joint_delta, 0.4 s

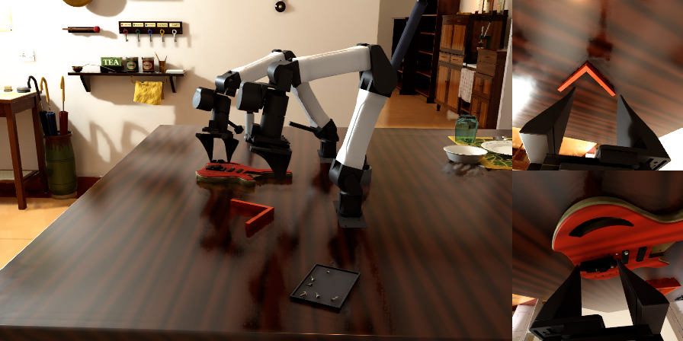R joints 32 35 73 55 77 -38, 444 -46 814, 11 34 -93, -95 32 0, 63. L joints -14 -17 116 70 89 -4, 250 348 888, 18 2 -98, -18 98 -1, 72. Camera 263 1599 1262, 4 -96 -28, -100 -4 1

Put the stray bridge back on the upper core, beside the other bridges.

R499500516489500498498 L500500500500500500499
